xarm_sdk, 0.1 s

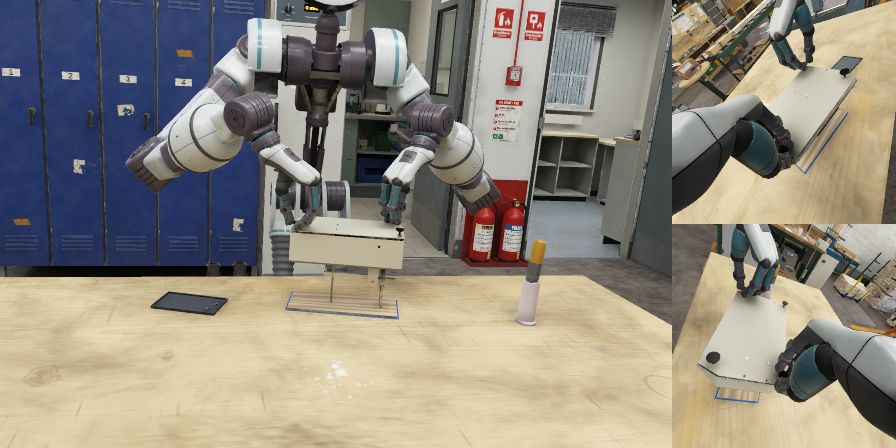R 664 -132 218, -9 0 -100, 49 87 -5, 9, tips 21 41 153, 33 72 154, 9 70 155. L 594 114 213, -9 0 -100, -77 64 7, 4, tips 21 -43 152, 34 -69 154, 9 -68 154. Base. Camera 1963 -282 532, -95 18 -24, 17 98 6
right.set_servo_cartesian([664.4, -131.9, 217.5, -177.4, -4.7, 150.3])
right.set_gripper_position(65)
right.move_thumb(21.3, 41.5, 153.0)
right.move_index(33.0, 71.6, 154.5)
right.move_middle(8.5, 70.2, 154.5)
left.set_servo_cartesian([593.8, 113.7, 213.0, 175.7, -3.2, -129.3])
left.set_gripper_position(32)
left.move_thumb(20.7, -43.4, 152.2)
left.move_index(33.8, -68.6, 153.9)
left.move_middle(9.0, -67.9, 153.9)
base.move(0.0, 0.0, 0.0)

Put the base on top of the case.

right.set_servo_cartesian([664.4, -130.9, 216.8, -177.4, -4.8, 150.3])
right.set_gripper_position(0)
right.move_thumb(23.3, 53.8, 149.1)
right.move_index(32.0, 66.7, 152.9)
right.move_middle(8.5, 67.1, 153.4)
left.set_servo_cartesian([594.8, 112.6, 212.0, 175.8, -3.3, -129.4])
left.set_gripper_position(0)
left.move_thumb(22.2, -52.9, 149.4)
left.move_index(33.0, -65.1, 152.3)
left.move_middle(8.8, -64.4, 152.4)
base.move(0.1, 0.0, 0.0)
